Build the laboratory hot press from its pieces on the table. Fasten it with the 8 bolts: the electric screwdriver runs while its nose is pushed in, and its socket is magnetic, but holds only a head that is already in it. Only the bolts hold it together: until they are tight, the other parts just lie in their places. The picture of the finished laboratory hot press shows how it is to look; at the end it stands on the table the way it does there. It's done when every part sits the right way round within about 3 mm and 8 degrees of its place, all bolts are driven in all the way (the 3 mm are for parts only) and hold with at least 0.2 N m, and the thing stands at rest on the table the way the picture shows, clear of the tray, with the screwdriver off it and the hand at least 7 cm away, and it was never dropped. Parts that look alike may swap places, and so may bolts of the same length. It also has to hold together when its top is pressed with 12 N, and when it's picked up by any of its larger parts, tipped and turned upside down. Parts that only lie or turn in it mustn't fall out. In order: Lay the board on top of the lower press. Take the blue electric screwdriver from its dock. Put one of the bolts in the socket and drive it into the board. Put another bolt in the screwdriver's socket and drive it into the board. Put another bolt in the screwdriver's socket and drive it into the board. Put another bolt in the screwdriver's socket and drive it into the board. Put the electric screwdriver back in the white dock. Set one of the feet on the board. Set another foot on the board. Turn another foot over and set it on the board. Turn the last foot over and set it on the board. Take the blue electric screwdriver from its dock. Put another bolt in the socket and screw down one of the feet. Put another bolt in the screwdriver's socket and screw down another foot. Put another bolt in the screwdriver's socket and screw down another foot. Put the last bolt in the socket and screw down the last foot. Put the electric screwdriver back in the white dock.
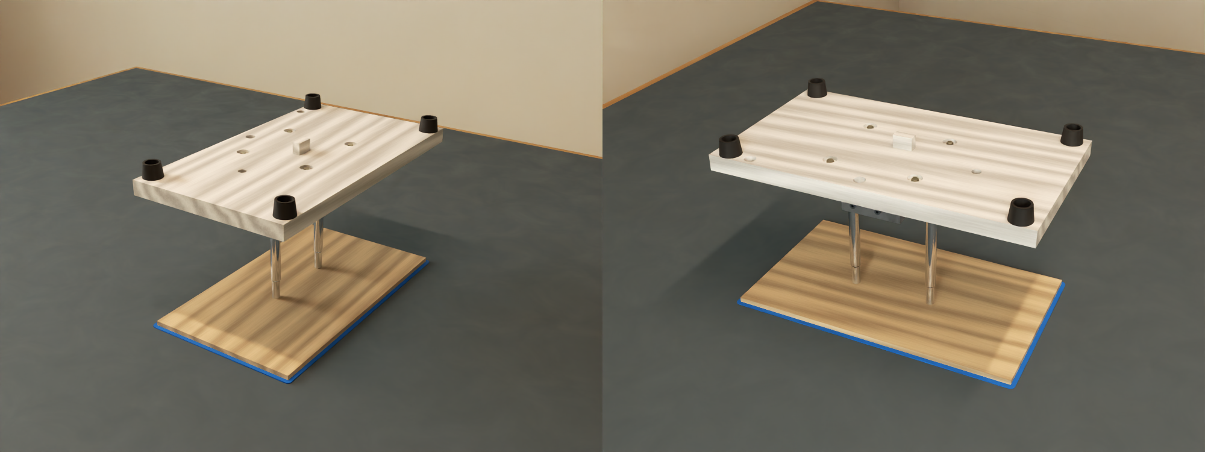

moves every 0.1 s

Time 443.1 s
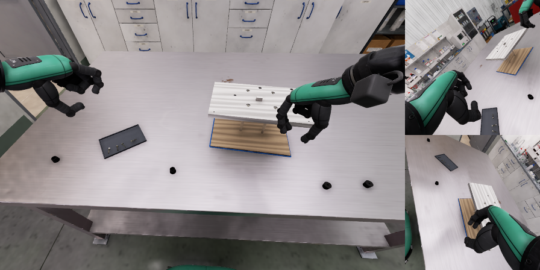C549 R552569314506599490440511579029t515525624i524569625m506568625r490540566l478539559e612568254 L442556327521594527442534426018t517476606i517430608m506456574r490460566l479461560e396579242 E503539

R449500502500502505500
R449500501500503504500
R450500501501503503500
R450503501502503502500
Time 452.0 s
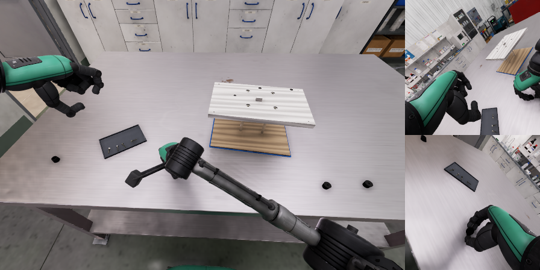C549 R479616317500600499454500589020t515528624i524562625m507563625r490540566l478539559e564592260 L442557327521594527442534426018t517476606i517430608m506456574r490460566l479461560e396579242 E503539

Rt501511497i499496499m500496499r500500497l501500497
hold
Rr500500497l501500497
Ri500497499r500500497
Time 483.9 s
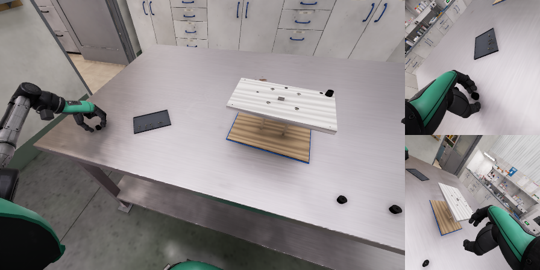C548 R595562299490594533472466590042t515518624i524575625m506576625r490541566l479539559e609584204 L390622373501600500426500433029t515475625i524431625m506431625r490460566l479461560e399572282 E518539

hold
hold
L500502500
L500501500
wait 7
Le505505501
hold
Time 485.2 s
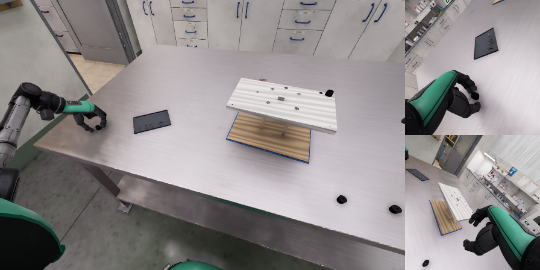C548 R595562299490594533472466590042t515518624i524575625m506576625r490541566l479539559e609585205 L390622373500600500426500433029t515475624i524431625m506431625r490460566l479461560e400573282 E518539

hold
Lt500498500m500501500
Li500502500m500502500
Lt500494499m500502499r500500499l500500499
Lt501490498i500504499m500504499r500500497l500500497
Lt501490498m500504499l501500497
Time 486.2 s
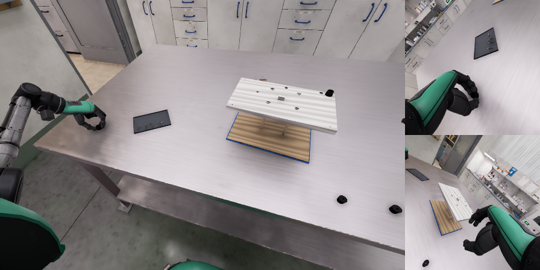C548 R595562299490594533472466590042t515518624i524575625m506576625r490541566l479539559e609584205 L390622373500600500426500433013t516465622i524436624m506437624r490460561l479460555e401573282 E518539

Ll500500498
Lt500497500i499502500r500499497l500500498
Lm500502499l500499498
Lt500496499i500503500m500503499
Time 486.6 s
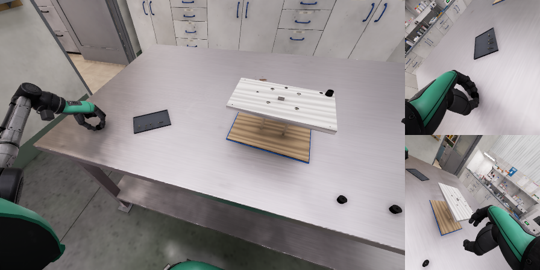C548 R595562299490594533472466590042t515518624i524575625m506576625r490541566l479539559e609584205 L390622373500600500426500433012t516465623i523437625m506437624r490459558l479460552e401573282 E518539

Lr500499499l500499499
hold
Lt500495499r499499499l500499499
Lr499499499
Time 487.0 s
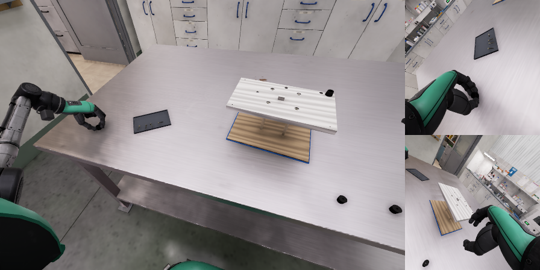C548 R595562299490594533472466590042t515518624i524575625m506576625r490541566l479539559e609584205 L390622373500600500426500433012t516464623i524438625m506438624r490458557l479459551e401573282 E518539

hold
Li499503499m500503499r500499499
hold
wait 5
L502496499
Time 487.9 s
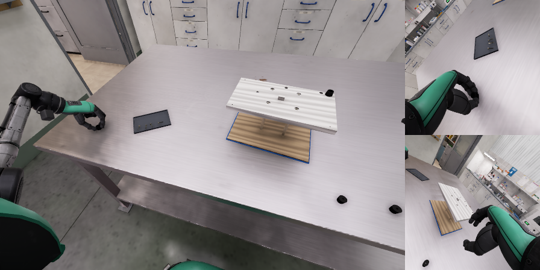C548 R595562299490594533472466590042t515518624i524575625m506576625r490541566l479539559e609584205 L390622373500600500426500433011t516464623i523438625m506438624r490457556l478458551e401573282 E518539

L507484498
L516475497
L531475495
L543480494
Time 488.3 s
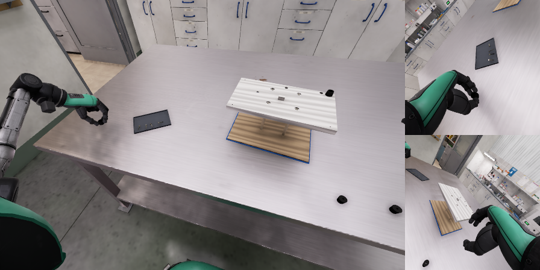C548 R595562299490594533472466590042t515518624i524575625m506576625r490541566l479539559e609584205 L400613371500600500426500433011t516464623i523438625m506438624r490457556l478458551e399575278 E518539

L547483493
L547484493m500503500
L547485493t501494498
L547484493
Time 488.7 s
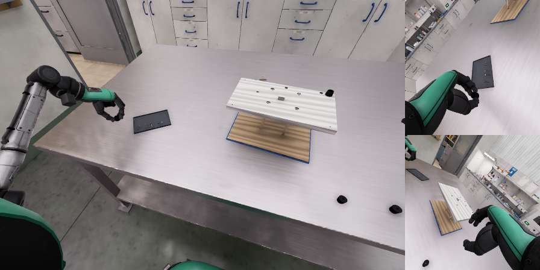C548 R595562299490594532472466590042t515518624i524575625m506576625r490541566l479539559e609584205 L418607368500600500426500433011t516464623i523438625m506438625r490457556l478458551e400580274 E518539

L548484493i500504499
L548484493500499500500
L547485493
L547485493
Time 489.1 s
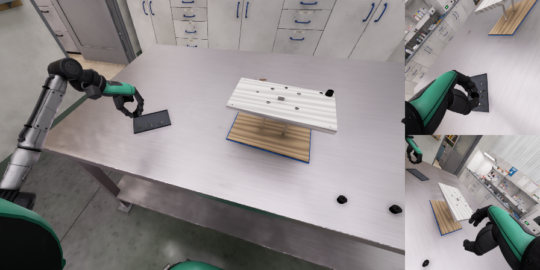C548 R595562299490594532472466590042t515518624i524575625m506576625r490541566l479539559e609584205 L440599365499600500427500432011t516464623i524438625m506438625r490457556l478458551e403582275 E518539

L547484493
L547483493
L548483492
L548483492m500504498
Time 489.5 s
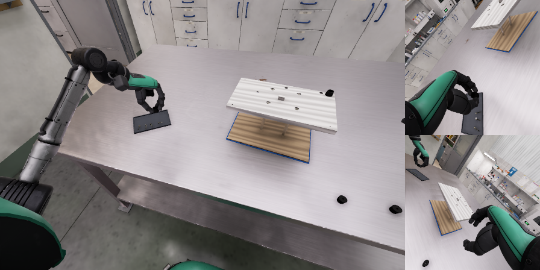C548 R595562299490594532472466590042t515518624i524575625m506576625r490541566l479539559e609584205 L461592362499600500427500432011t516464623i524438625m506438625r490457556l478458551e408583280 E518539

L547484493e521502517
L547484494
L547484493m500503499
L547484493
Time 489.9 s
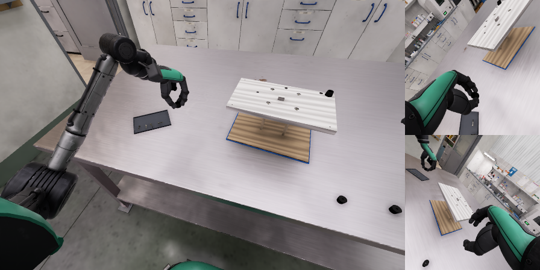C548 R595562299490594532472466590042t515518624i524575625m506576625r490541566l479539559e609584205 L478587359499600500427500432011t516464623i524438625m506439625r490457556l478458551e417583288 E518539

L547484493
L547485493
L548485493
L547485493
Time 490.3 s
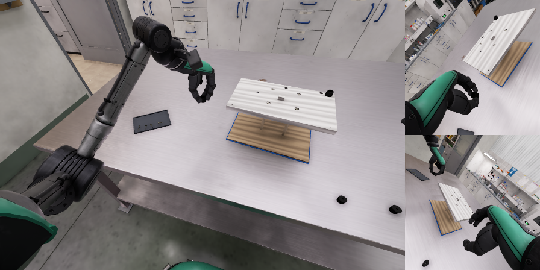C548 R595562299490594532472466590042t515518624i524575625m506576625r490541566l479539559e609584204 L501579356500600500426500432011t516464623i524438625m506439625r490457556l478458551e430581296 E518539

L547485493
L543487493
L536492494
L526499496
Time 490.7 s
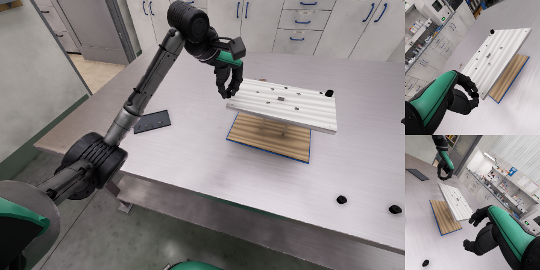C548 R595562299490594532472466590042t515518624i524575625m506576625r490541566l479539559e609584204 L518575353499600500426500432011t516464623i524438625m506439625r490457556l478458551e443578301 E518539

L513508498
L504511499
hold
hold
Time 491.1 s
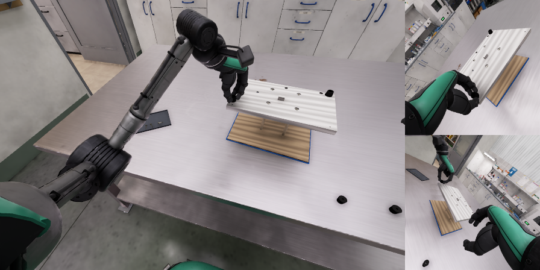C548 R595562299490594532472466590042t515518624i524575625m506576625r490541566l479539559e609584204 L521578353500600500426500432011t516464623i524438625m506439625r490457556l478458551e444579301 E518539

hold
L500500500
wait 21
L500502499
L500504499
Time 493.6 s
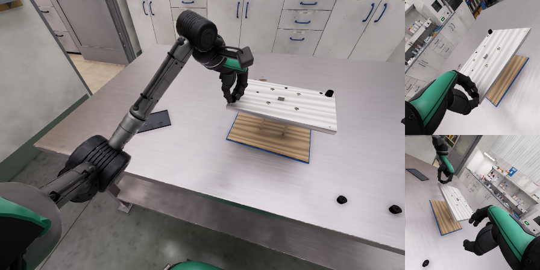C548 R595562299490594533472466590042t515518624i524575625m506576625r490541566l479539559e609585205 L521579353500600500426500432011t516464623i524438625m506439625r490457556l478458551e444579301 E518539

L500505499
L501505499
L500504499
L500503500
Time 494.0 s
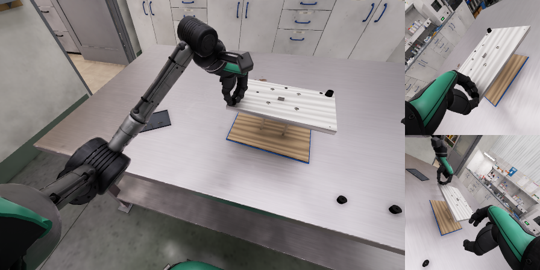C548 R595562299490594533472466590042t515518624i524575625m506576625r490541566l479539559e609585204 L521581353500600500426500432011t516464623i524438625m506439625r490457556l478458551e444580300 E518539

Li499503500
L500502500
L500502500i499503499
L500502500
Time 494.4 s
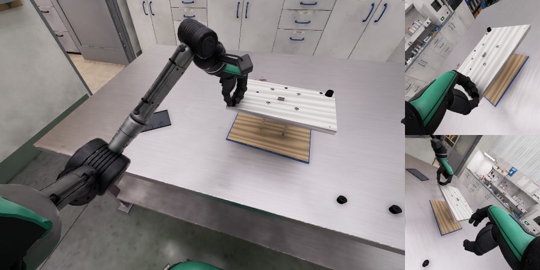C548 R595562299490594533472466590042t515518624i524575625m506576625r490541566l479539559e609585205 L521582353500600500426500432011t516464623i524438625m506439625r490457556l478458551e444581299 E518539

L500502500
L499502500
L500502500
L500500500
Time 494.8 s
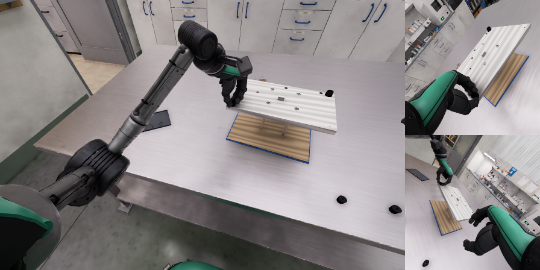C548 R595562299490594533472466590042t515518624i524575625m506576625r490541566l479539559e609585205 L521583353500600500426500432011t516464623i523438625m506439625r490457556l478458551e443581299 E518539

hold
hold
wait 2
Lt500494499
hold
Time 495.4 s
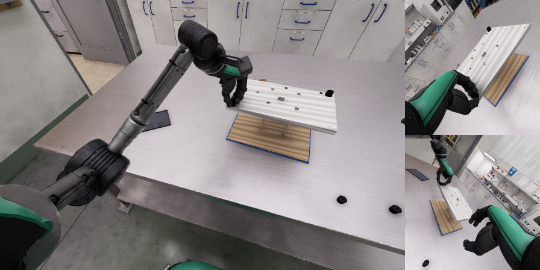C548 R595562299490594533472466590042t515518624i524575625m506576625r490541566l479539559e609585205 L521583353500600500426500432011t516465623i523438625m506439625r490457556l478458551e443581299 E518539

hold
Lt500494498
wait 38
Li500502500
hold
hold
hold
hold
hold
hold
hold
E499500
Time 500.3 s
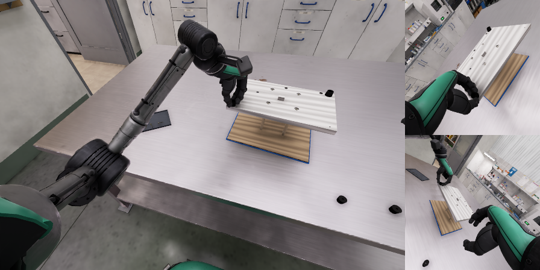C548 R595562299490594533472466590042t515518624i524575625m506576625r490540566l479539559e609585205 L521582353500600500426500432011t516464624i524438625m506439625r490457555l478458551e443581299 E518539

E486500
E459500
E425500
E395500
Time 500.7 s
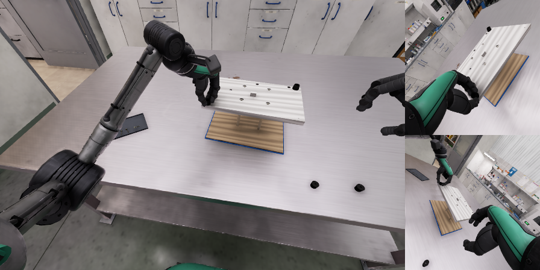C549 R582561312486594531460466585042t515518624i524575625m506576625r490540566l479539559e608584220 L501582355500600500436500423011t516464624i524438625m506439625r490457555l478458551e431580291 E507539

E380500
E382500
E403500
E437500
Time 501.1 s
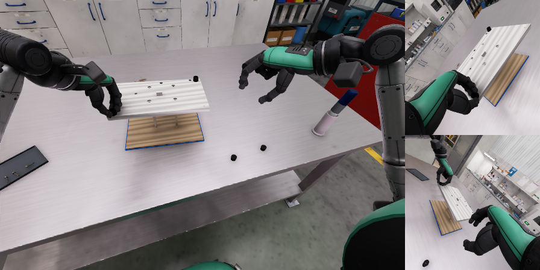C549 R533561343473594521426466558042t515518624i524575625m506576625r490540566l479539559e598583272 L441581344500600500478500402011t516464624i524438625m506439625r490457555l478458551e408580256 E480539

hold
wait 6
Li499503499
hold
hold
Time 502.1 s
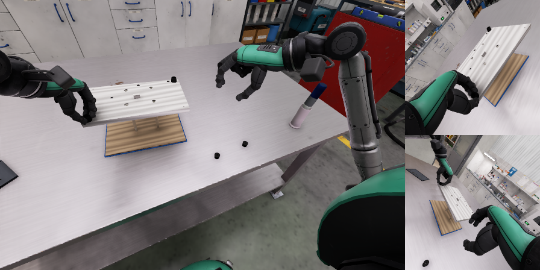C548 R522561341471594517419466548042t515518624i524575625m506576625r490540566l479539559e595584279 L431582331500600500490500400011t516464624i523438625m506439625r490457555l478458551e409580239 E476539

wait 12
Ri500501500
Rt500495501i499507501m500492496
Rt500484502i496517502m499478483
Rt500476500i494524499m500470463
Rt500477498i494521497m500480462
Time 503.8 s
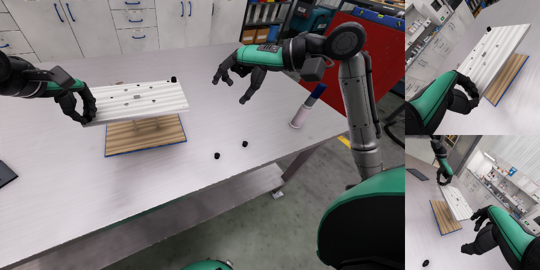C548 R522561341471594517419466548051t515507626i521589627m505558613r490540566l479539559e595584279 L431582331500600500490500400011t516464624i523438625m506439625r490457555l478458551e409580239 E476539

Rt500485497i495513497m501491473
Rm501499487
Rm501500493
Rm500500496
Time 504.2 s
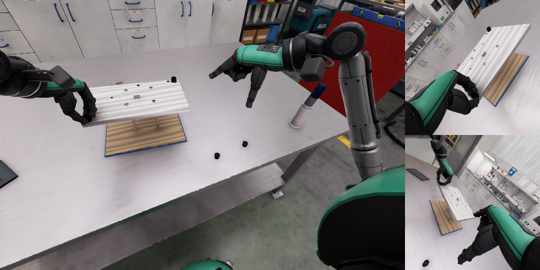C548 R522561341471594517419466548072t515488623i515605624m506544576r490540566l479539559e595584279 L431582331500600500490500400011t516464624i523438625m506439625r490457555l478458551e409580239 E476539

hold
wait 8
Rt500501500i500499500
R499505499501497498500t500506501i500494501 Lt500497499i500501499m500502499
R499514498502494496500t500511501i500490501 Lt500501500i500499500m500499500
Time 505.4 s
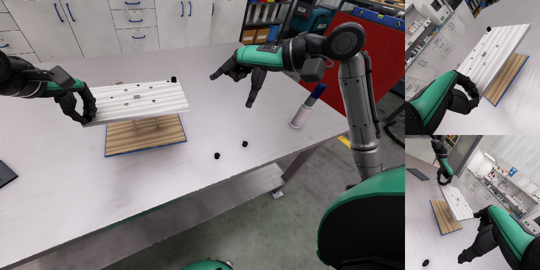C548 R522562341472594518418467547066t515490623i515599626m506543574r490540566l479539559e596584279 L431582331500600500490500400011t516465624i524438625m506439625r490457555l478458551e409580239 E476539

R498522498503490494500t500514501i500491500 L500499499
R498527497505487493500t500513496i500494498 Lt500502500i500498500m500498500
R498529496506486492500t500512489i500492490 L500499500t500503500i500498500m500498500
R498530495506486492500t500512483i500489483 Lt500510500i500492500m500492500r500502505l500502504
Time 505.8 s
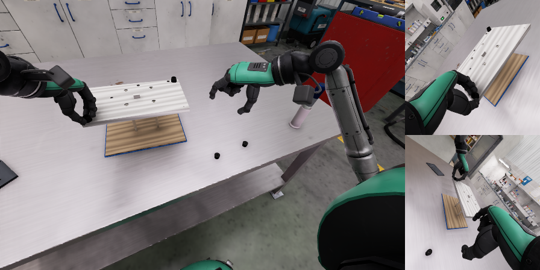C548 R522573339478596520408473530042t515508620i515587623m506543574r490540566l479539559e597585275 L431582331500600500490500400016t516467624i524436625m506437625r490457555l479458551e409580239 E476539

R498530495507486492500t501509487i501490485 L501496500t499514500i500488500m500488500r500503506l500503505
R498530495507486493500t501511493i501490492 L501492500i500491500r500503507l500502506
R499530495507486493500t500502500i500501501 L500490500r500500506l500501505
R499530495508486493500t500504498i501496498m500500498r500500498l500500499 L500490500
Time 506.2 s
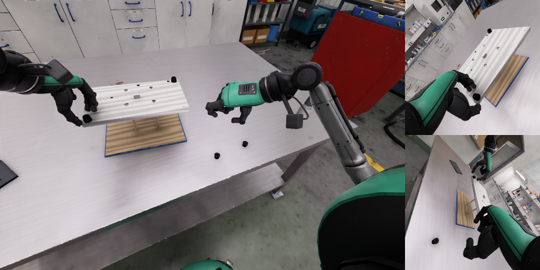C548 R521586338484595525402481507024t516520607i516575609m506543574r490540566l479539559e598586271 L431579331500600500490500400040t515480624i524425625m506425625r490460564l479461558e409579240 E476539

R499530496509486494500t500505498i501495497m500500497r500500497l500500497 L498485496501501500500
R499530496509486495500m500500497r500500497 L494478491503501499500r500500501
R499532495509486496500m500500497r500500497l501500497 L488477481506501499500t500501500
R498535494509485496500t500502500i500498500m500500497r500500497 L481481470507502499500
